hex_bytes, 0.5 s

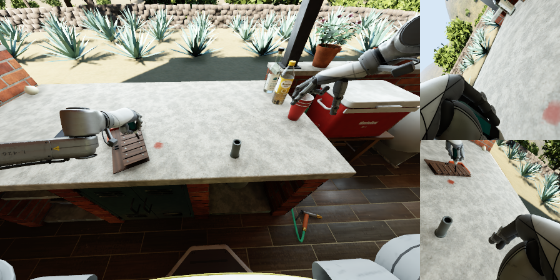R 357 267 420, 0 100 0, -79 0 61, 104, tips 9 -10 133, 26 112 135, 7 112 136, -11 43 71. L -340 417 474, -21 90 38, -53 22 -82, 21, tips 16 -32 133, 25 -64 134, 7 -75 136, -12 -65 131. Base. Camera 548, 0 72 69, 100 0 0

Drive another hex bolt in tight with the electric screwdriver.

8018078008008008000128008008008008008008008008008008008007757A670375C9387EBEFB800800800800800800800800800800800800800800800
